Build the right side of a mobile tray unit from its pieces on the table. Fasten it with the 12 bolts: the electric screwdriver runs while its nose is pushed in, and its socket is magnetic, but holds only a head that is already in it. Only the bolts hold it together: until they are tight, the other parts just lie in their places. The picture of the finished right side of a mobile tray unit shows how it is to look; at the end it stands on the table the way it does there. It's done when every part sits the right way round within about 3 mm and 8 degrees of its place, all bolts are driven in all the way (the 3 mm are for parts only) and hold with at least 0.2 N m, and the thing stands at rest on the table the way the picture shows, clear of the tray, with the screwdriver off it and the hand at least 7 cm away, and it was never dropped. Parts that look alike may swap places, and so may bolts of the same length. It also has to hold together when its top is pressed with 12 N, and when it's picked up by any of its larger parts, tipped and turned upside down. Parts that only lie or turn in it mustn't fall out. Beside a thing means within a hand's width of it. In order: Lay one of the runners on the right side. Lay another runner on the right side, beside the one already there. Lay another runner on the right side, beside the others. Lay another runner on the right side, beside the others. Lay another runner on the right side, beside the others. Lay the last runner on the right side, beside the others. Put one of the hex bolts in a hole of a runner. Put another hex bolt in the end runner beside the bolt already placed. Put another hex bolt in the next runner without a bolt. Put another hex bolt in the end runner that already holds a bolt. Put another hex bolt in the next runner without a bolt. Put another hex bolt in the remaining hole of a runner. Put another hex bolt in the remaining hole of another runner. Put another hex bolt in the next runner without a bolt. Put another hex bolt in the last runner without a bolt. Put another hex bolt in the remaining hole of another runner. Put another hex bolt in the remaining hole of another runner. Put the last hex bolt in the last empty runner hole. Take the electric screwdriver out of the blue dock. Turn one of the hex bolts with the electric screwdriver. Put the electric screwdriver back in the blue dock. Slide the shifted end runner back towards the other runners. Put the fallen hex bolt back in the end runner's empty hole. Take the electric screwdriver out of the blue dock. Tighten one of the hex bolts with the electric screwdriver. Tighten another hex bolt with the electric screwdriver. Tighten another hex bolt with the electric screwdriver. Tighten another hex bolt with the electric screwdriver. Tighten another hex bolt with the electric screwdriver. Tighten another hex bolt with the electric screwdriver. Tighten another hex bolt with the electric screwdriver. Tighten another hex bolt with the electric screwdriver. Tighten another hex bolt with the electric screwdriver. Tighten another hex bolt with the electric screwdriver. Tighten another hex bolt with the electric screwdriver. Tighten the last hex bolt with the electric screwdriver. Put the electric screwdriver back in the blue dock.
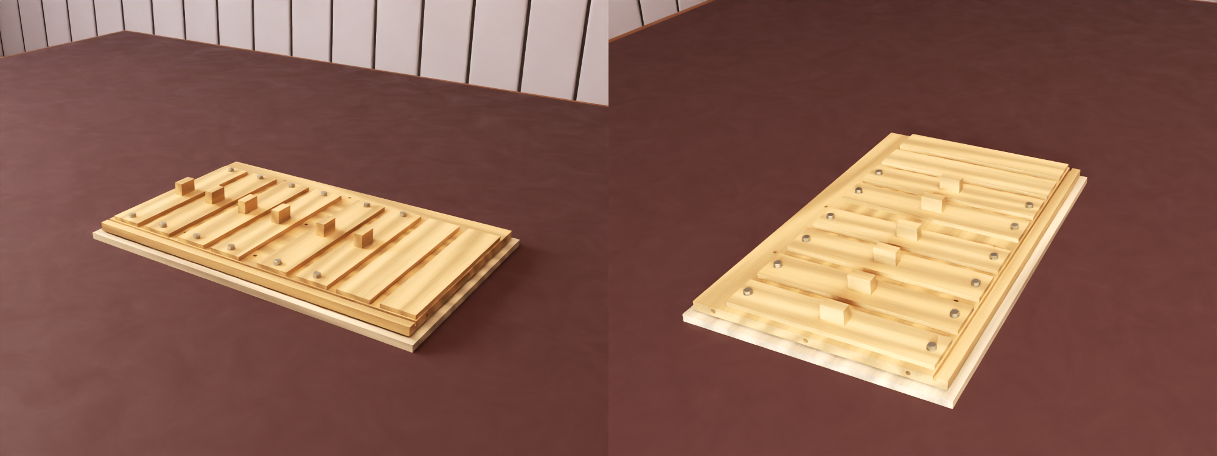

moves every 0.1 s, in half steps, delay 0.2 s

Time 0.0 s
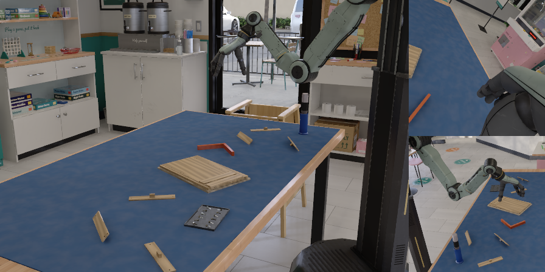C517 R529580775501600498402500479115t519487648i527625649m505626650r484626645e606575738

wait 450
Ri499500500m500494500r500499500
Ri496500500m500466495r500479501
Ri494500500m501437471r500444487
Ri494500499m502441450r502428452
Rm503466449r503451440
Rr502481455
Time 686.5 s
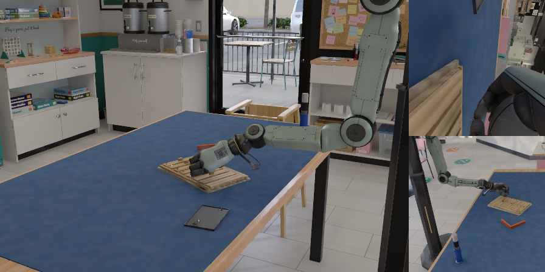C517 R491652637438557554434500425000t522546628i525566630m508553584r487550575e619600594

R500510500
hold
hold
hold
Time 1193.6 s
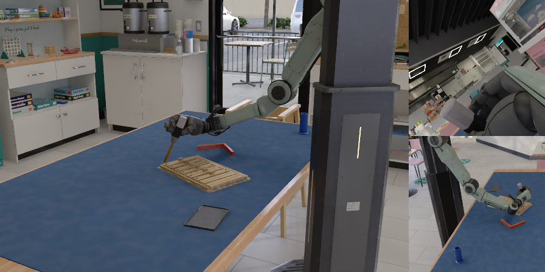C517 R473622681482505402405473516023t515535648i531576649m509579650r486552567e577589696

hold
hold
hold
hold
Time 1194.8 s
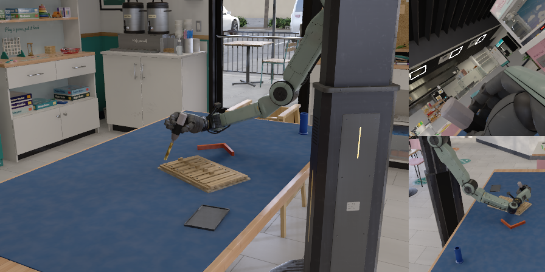C517 R474620681482504402405472516023t516535648i531576649m509579650r486552567e579589696

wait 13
Rt508539483
hold
hold
Ri496480493
hold
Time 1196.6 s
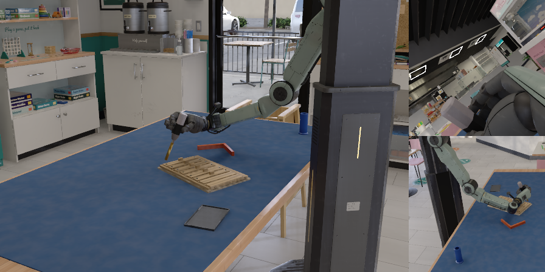C517 R474620681482504402405472516023t517535648i531576649m509578650r486552567e579589696

hold
Rt507539484
hold
hold
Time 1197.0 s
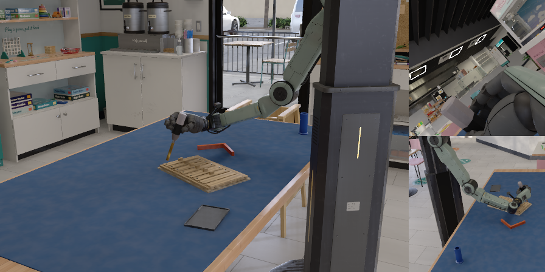C517 R474620681482504402405472516023t517535648i530577650m508578649r486552567e579589696

hold
hold
hold
hold
hold
hold
hold
hold
Rt506539484
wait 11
Rt506539484
hold
hold
hold
hold
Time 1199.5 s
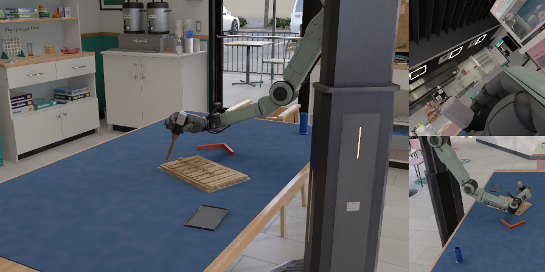C517 R474620681482504402405472516023t517535648i530576650m508578649r486552567e579589696

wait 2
Rt505539484
hold
Ri498480493
hold
Rt507539484
hold
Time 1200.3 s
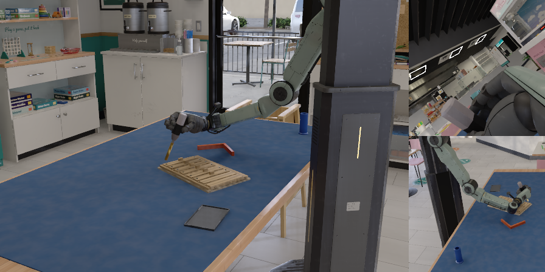C517 R474620681482504402405472516023t516535648i530576650m508578649r486552567e579589696

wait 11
R503496501
R504492505
R512486512500502500500
R529480524499508498500t508540484
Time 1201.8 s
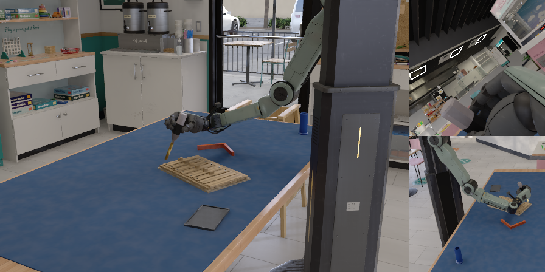C517 R474619681482505402405472516023t516535648i530576650m508578649r486552567e579590696

R546480536501512497500
R564480547500516496500
R573480556498518496500
R577482563498520496500t507540483
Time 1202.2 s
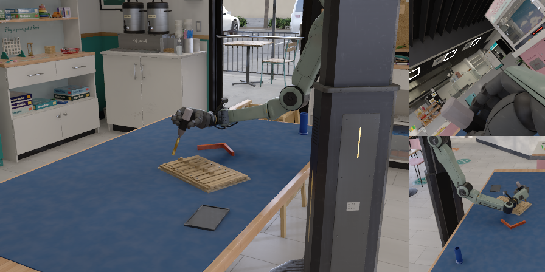C517 R481616688475506403406474523023t517535648i530576650m508578649r486552567e589594693

R578484565497520495500
R581484563497520495500
R585486561498520496500
R585486561498520496500
